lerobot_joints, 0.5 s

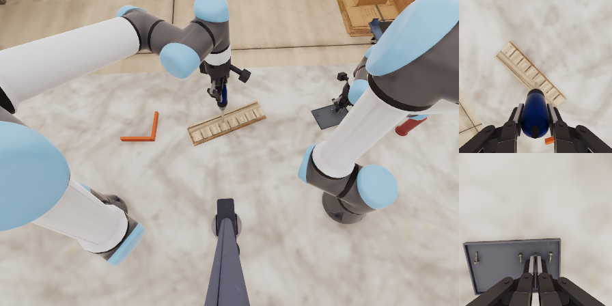R joints -31 5 139 145 90 136, 444 -496 28, 1 0 -100, 22 -98 0, 2. L joints 36 7 102 110 88 -78, 403 -4 219, -1 -4 -100, -92 40 -1, 36. Camera -101 -3 841, 41 -2 -91, -6 -100 0
{"right_j1.pos": -31.3, "right_j2.pos": 5.1, "right_j3.pos": 139.4, "right_j4.pos": 144.8, "right_j5.pos": 89.8, "right_j6.pos": 136.2, "right_grip.pos": 2, "left_j1.pos": 35.8, "left_j2.pos": 6.9, "left_j3.pos": 102.2, "left_j4.pos": 110.3, "left_j5.pos": 87.9, "left_j6.pos": -77.8, "left_grip.pos": 42}

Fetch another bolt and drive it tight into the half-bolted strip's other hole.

{"right_j1.pos": -31.1, "right_j2.pos": -2.0, "right_j3.pos": 139.2, "right_j4.pos": 137.6, "right_j5.pos": 86.3, "right_j6.pos": 131.5, "right_grip.pos": 1, "left_j1.pos": 35.8, "left_j2.pos": 7.0, "left_j3.pos": 102.7, "left_j4.pos": 110.8, "left_j5.pos": 88.0, "left_j6.pos": -77.8, "left_grip.pos": 31}
